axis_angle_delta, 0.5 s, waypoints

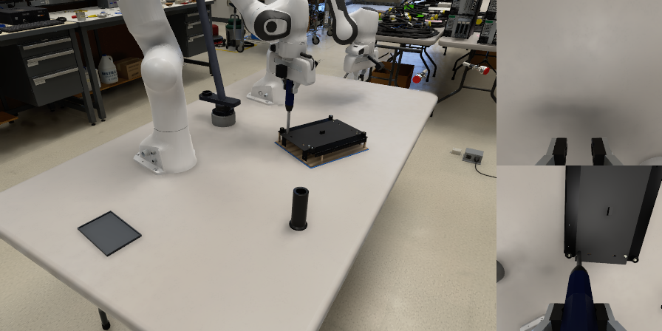R 325 -50 982, 0 0 -100, 92 -40 0, 29. L 401 501 891, 0 0 -100, -34 -94 -1, 24. Camera 842 -1113 1375, -47 72 -51, 84 54 -1

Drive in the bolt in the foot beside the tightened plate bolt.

right position: -0.1 -0.1 0.0; rotation: 0.57 -0.64 -0.52 0.2; gripper: 0.0
left position: 0.0 0.0 0.0; rotation: 0.71 0.67 -0.21 0.1
